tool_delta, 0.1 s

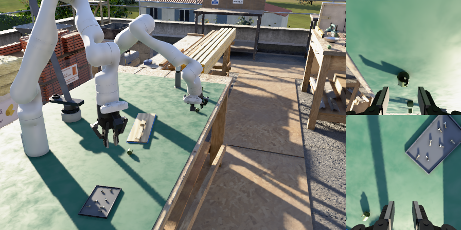R -215 539 947, 0 100 0, -84 0 -54, 26. L 139 648 1533, 16 79 59, -97 1 25, 42. Camera 702, 0 42 91, 100 -1 0

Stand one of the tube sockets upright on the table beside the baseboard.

L504500513500500500500
